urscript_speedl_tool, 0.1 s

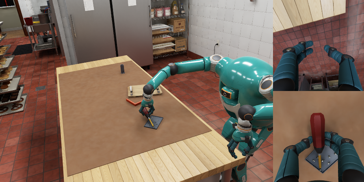R 10 862 1342, -10 96 26, 94 0 34, 24, tips 0 -21 145, 12 21 146, -12 20 146. L 445 776 795, 0 100 0, 100 0 6, 29, tips 0 24 145, 12 -22 146, -12 -23 146. Base. Camera 1669, -3 45 89, 100 7 0

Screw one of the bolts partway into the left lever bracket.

speedl(in_tool([-0.026, -0.021, -0.006, 0.05, -0.03, -0.16]), a=5) # right
rq_move(236) # right
set_thumb([0.000, 0.000, 0.000]) # right
set_index([0.000, 0.000, 0.000]) # right
set_middle([0.000, 0.000, 0.000]) # right
speedl(in_tool([0.000, 0.000, 0.000, 0.00, 0.00, 0.00]), a=5) # left
rq_move(196) # left
set_thumb([0.000, 0.000, 0.000]) # left
set_index([0.000, 0.000, 0.000]) # left
set_middle([0.000, 0.000, 0.000]) # left
set_base([0.000, 0.000, 0.00])
